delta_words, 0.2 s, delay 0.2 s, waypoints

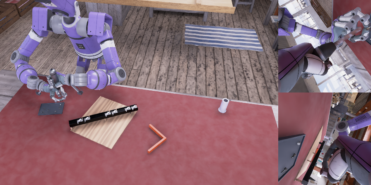R -476 1002 956, 53 26 -81, 84 0 55, 0, tips 17 38 107, 19 51 107, 7 45 64, -10 42 57. L -530 857 936, -90 17 -41, 40 -9 -91, 0, tips 37 -65 102, 20 -36 71, 6 -35 70, -9 -31 65. Base. Camera 1082, 0 70 72, 100 1 0

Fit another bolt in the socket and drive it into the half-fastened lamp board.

R left 1 up 1t500502499i500496497m500500500r500499501 L right 1 down 1 away 2 tipaway 0t498493496i501492485m500493485r499488488 B500500500
